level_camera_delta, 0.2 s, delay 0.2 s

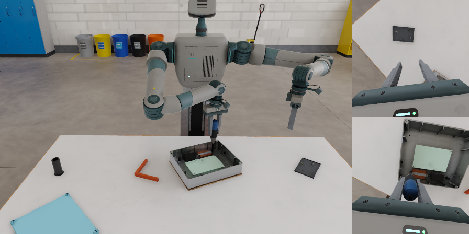R 205 742 1255, 0 100 -1, -92 -1 -38, 37. L 574 638 1158, 0 100 0, -43 0 -90, 60. Base. Camera 896, 0 46 89, 100 1 0

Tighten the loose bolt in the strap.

R500494500500500500463 L500500500 B500500500
